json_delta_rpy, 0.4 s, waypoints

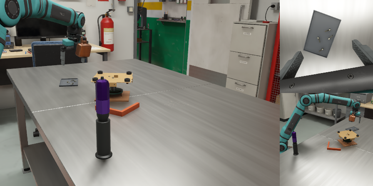R 635 654 121, -4 18 -98, 97 23 0, 110. Base. Camera 198 -794 398, 49 82 -29, 86 -51 2

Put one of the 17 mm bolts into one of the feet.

{"arm": {"position": {"x": -22.7, "y": 37.1, "z": -33.0}, "rotation": {"roll": 1.6, "pitch": 0.6, "yaw": 6.9}}, "base": {"forward": 0.0, "left": -0.2, "turn_left": 0.0}}
